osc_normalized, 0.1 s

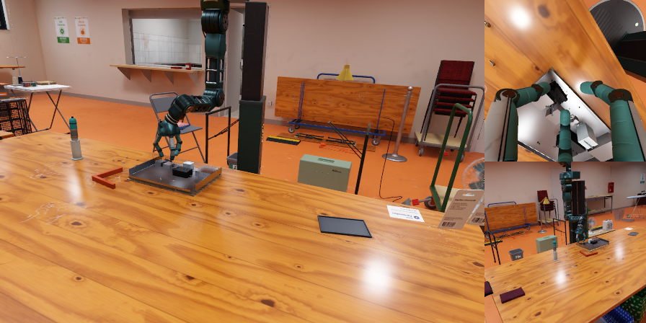R 218 260 53, 0 0 -100, -100 -6 0, 56, tips 0 -37 152, 31 18 152, -31 18 152. Base. Camera -261 1491 494, 11 -94 -34, -99 -14 5

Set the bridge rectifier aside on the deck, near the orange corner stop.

[0.000, 0.000, -0.010, 0.000, 0.000, -0.007, 0.22, 0.000, 0.000, 0.000, 0.000, 0.000, 0.000, 0.000, 0.000, 0.000, 0.000, 0.000, 0.000]
